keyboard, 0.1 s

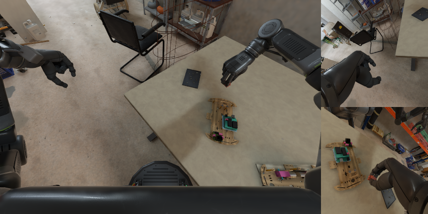R 321 446 412, 0 100 1, -89 1 -45, 6, tips 15 35 124, 23 57 125, 6 57 125, -10 43 56, -22 42 51. L -329 329 321, 0 100 0, -17 0 -98, 23, tips 15 -21 124, 16 -74 126, 6 -44 74, -10 -41 66, -21 -39 60. Base. Head 0 55. Camera 586, 0 85 52, 100 0 0

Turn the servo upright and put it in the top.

R> d2 r3 s7 q7 x6
